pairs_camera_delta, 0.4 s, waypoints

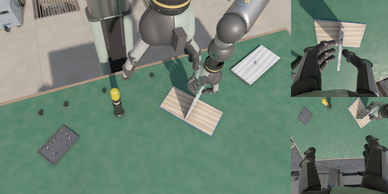R 32 -68 430, -2 49 87, 94 -28 18, 126, tips 0 -75 145, 23 74 147, 0 74 147, -23 74 147. L 220 -30 813, -2 49 87, 84 48 -25, 16, tips 0 15 142, 23 -18 146, 0 -18 146, -23 -18 146. Base. Camera 1634, 2 -49 -87

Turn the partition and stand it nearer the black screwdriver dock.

R: position x=+0 y=+0 z=-1 | L: position x=+0 y=+4 z=+6 rotation rx=-0.2 ry=+0.0 rz=+0.0 grip=+11 thumb thumb_x=+0 thumb_y=+8 thumb_z=+2 index index_x=+0 index_y=-3 index_z=+1 middle middle_x=+0 middle_y=-3 middle_z=+1 ring ring_x=+0 ring_y=-3 ring_z=+1
